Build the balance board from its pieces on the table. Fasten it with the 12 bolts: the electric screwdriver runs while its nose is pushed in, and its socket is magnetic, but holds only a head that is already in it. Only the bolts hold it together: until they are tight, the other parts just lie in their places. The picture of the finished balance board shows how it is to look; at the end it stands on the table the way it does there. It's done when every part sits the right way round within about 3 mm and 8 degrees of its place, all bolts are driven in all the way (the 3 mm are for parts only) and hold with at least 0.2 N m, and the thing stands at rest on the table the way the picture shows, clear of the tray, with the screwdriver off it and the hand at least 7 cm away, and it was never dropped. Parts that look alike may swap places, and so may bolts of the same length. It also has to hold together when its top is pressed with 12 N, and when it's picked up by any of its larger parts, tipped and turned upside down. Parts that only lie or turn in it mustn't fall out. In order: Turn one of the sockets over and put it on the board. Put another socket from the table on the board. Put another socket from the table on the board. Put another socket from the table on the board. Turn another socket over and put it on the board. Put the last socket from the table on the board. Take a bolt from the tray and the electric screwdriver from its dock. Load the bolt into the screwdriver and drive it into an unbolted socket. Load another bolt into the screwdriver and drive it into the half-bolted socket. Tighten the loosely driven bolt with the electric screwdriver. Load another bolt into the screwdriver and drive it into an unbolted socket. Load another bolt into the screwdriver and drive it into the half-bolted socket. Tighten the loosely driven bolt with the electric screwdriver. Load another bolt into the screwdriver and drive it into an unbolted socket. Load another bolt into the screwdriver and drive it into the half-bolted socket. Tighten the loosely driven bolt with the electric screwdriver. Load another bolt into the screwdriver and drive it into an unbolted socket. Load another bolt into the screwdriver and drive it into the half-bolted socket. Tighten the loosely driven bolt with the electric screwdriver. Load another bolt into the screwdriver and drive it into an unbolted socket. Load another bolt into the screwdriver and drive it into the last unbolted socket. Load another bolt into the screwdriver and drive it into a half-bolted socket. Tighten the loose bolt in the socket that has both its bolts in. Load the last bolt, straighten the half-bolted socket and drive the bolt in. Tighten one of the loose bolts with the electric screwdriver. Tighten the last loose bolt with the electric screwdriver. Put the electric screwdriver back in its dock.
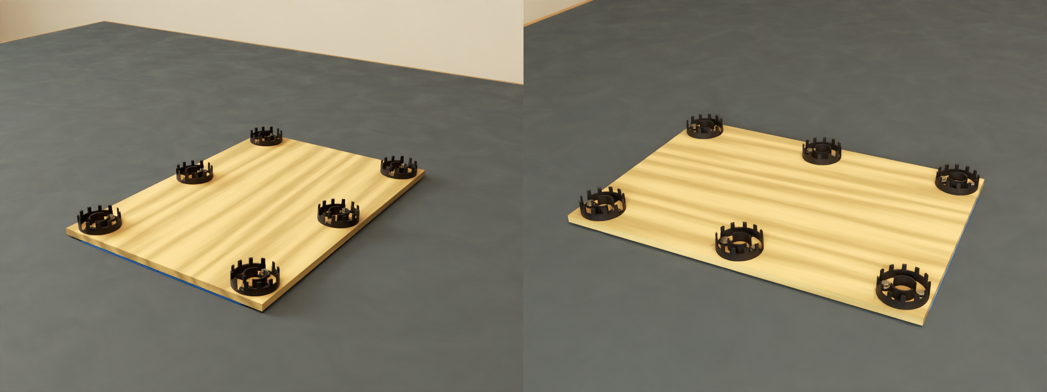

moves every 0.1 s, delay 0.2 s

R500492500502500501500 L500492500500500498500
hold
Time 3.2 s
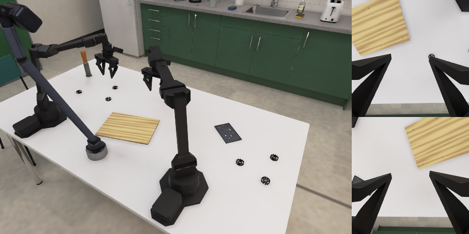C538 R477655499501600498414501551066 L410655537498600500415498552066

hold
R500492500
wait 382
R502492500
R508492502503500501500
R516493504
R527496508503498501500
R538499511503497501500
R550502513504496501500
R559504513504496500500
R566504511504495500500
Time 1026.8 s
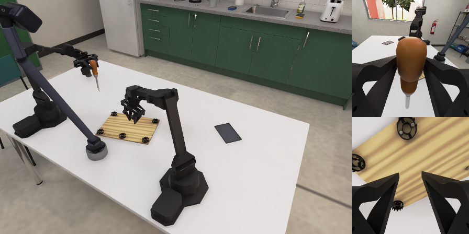C538 R440700495489599510420485559039 L386654554572523434434492425037

R480489522507476501500
R481489521507476501500
R482490521508475501496
R482490520508475501500
R482490519508476501500
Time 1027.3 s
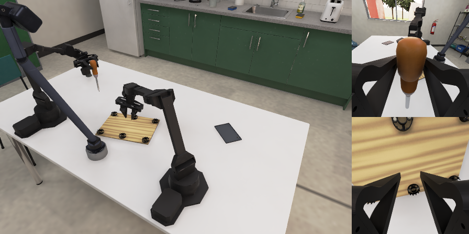C538 R434700502485598512405483527034 L386654554572523434434492425037

R482489519508476501500
R482488519508476501496
R482488519509475500500
R483488519509476500500
R483487519509476500500
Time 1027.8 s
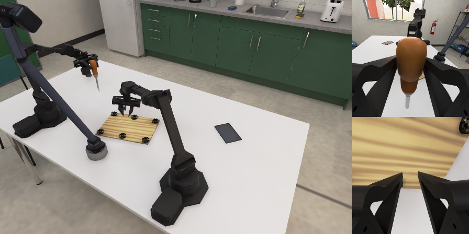C538 R428700509482597514402483488026 L386654554572523434434492425037

R483487518509476500496
R483486516509476500500
R484487515509475500500
R483487515509475500500
R483488516510476500496
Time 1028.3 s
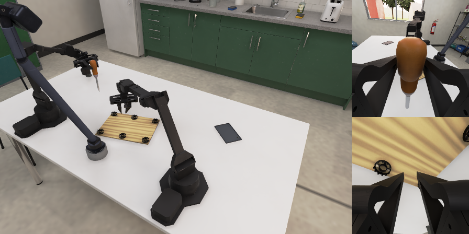C538 R424699515479596516411488455022 L386654554572523434434492425037

R483488516510476500500
R484489515510476500500
R483490513510477500500
R482492512509479501500
R481497510508482501500
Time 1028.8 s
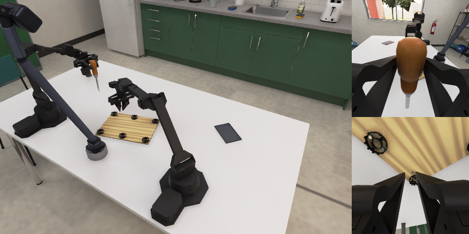C538 R419699520476595518429496430018 L386654554572523434434492425037

R480501507507485501503
R482505505506490501500
R484506504505494502495
R487504504
R491500504
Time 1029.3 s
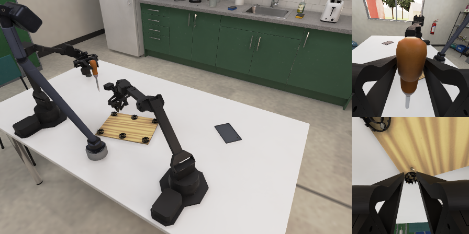C538 R415703523474595519447502415021 L386654554572523434434492425037

R493496504
R494492503502498502500
hold
hold
hold
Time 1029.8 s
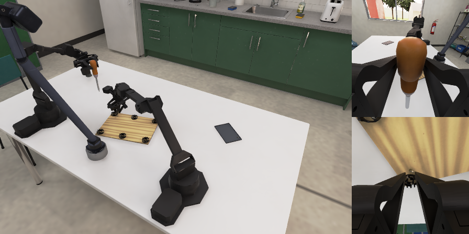C538 R413708523473594520449503414016 L386654554572523434434492425037

R495487503
hold
hold
hold
hold
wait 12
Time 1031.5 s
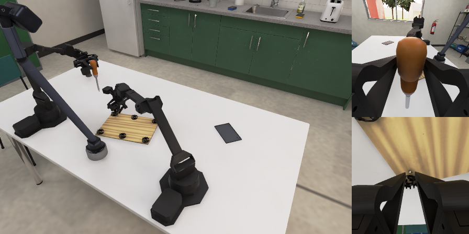C538 R413708523473594519449503414016 L386654554572523434434492425037

hold
hold
hold
hold
hold
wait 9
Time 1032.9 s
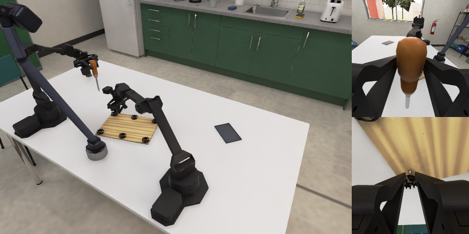C538 R413708523473594519449503414016 L386654554572523434434492425037

hold
hold
hold
hold
hold
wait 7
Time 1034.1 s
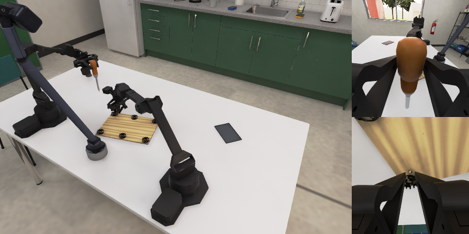C538 R413708523473594519449503414016 L386654554572523434434492425037

hold
hold
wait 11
R495488503
R494491504
R492493505
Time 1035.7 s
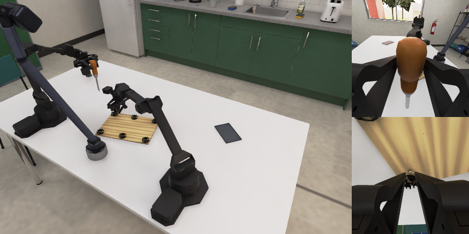C538 R413708523473594519450503414016 L386654554572523434434492425037

R490496506
R491496506
R493496505
R495495504
R495493503
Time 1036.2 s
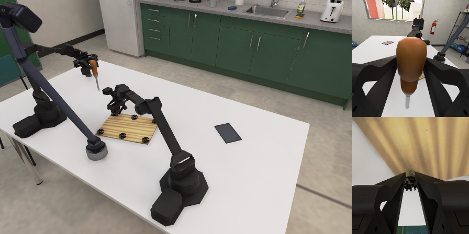C538 R412711524473594519450503414016 L386654554572523434434492425037

R497493503
R498494501
hold
R499491501
hold
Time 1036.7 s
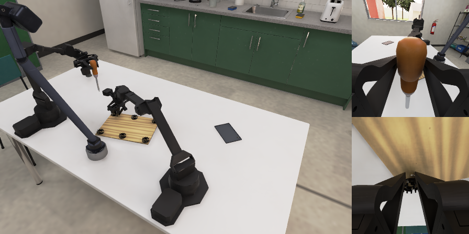C538 R412713525473594519450503414016 L386654554572523434434492425037

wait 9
R498488502502500502491
hold
R499488501
hold
hold
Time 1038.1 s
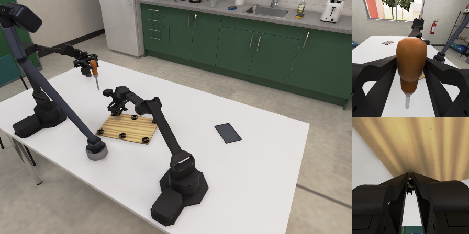C538 R412713525472594520449503414006 L386654554572523434434492425037

hold
hold
hold
hold
hold
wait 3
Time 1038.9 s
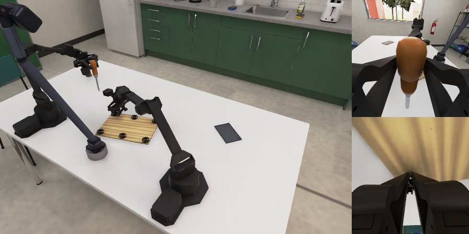C538 R412713525472594520449503414005 L386654554572523434434492425037

hold
hold
hold
hold
hold
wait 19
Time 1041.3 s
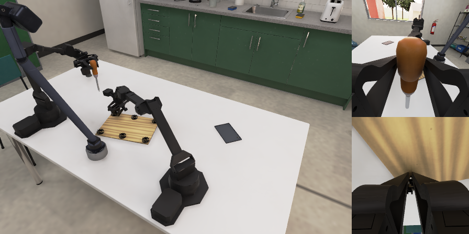C538 R412713525472594520449503414005 L386654554572523434434492425037

hold
hold
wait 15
R498483500503499502500
R499476500504499503500
R502473499
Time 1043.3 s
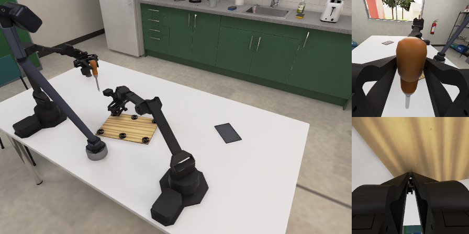C538 R412713525472594520449503414005 L386654554572523434434492425037

R505473499504500503500
R507474497
R510474495
R495483506503500502500 L501495500501500498500
hold
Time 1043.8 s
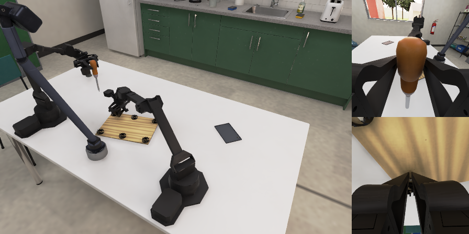C538 R414713522472594520450503414004 L386654554572523434434492425037

hold
hold
hold
hold
hold
